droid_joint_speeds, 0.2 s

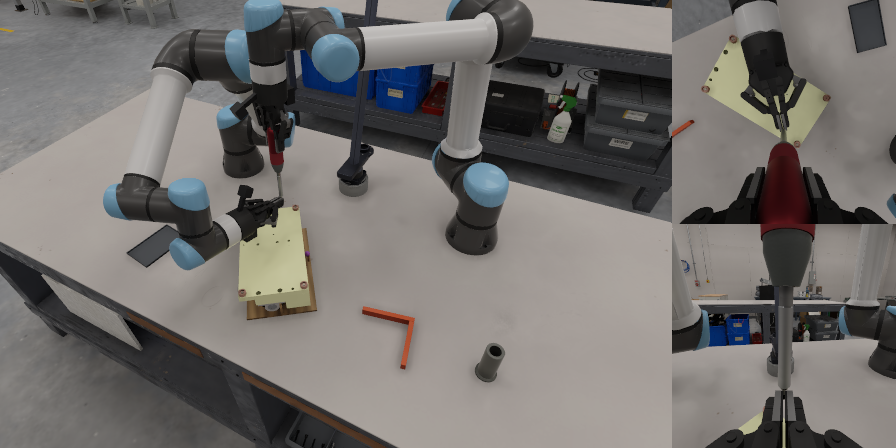R joints 19 35 82 38 61 5, 363 -55 192, -97 18 -17, 18 98 1, 2. L joints 46 3 83 89 91 23, 334 -48 373, 5 -2 -100, -39 -92 0, 33. Camera 1020 484 911, -63 -35 -69, -46 89 -2

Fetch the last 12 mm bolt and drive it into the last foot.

[0.00, 0.00, 0.00, 0.00, 0.00, 0.00, 1.00, -0.01, 0.04, -0.06, -0.08, -0.02, -0.74, 0.72]
